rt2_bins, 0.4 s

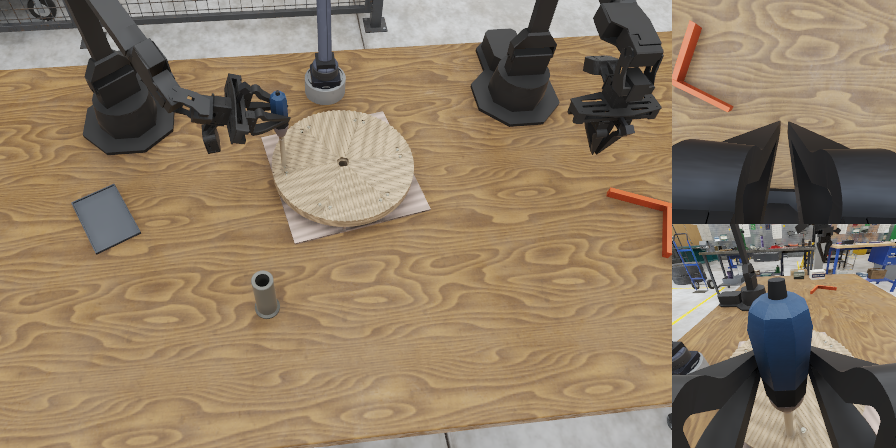R 263 -111 959, -7 94 -34, 100 8 1, 31. L 400 469 957, 10 0 -100, -1 -100 -1, 6. Camera 1031 -111 1744, -54 8 -84, 11 99 2

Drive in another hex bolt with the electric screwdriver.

0 129 129 125 128 129 127 173 128 128 128 128 128 128 231
